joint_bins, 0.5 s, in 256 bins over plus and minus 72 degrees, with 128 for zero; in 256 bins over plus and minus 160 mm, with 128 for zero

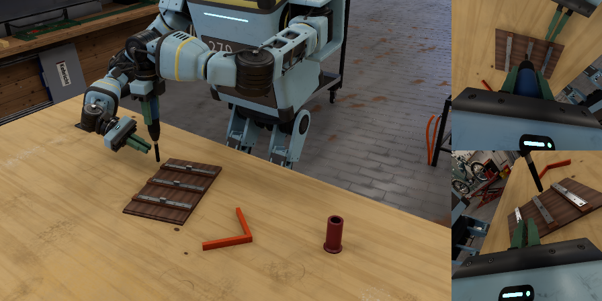R joints 50 39 -50 84 -60 70 -73, 419 -108 102, -23 91 -34, 95 14 -28, 7. L joints 101 9 -81 89 84 -98 7, 456 -19 249, -1 0 -100, -95 -31 1, 35. Torso joints 473. Base. Camera 1262 930 836, -66 -56 -50, -63 78 -3

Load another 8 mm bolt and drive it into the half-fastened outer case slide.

129 155 120 146 123 123 187 20 123 124 124 100 122 137 76 1 128 128 128 128
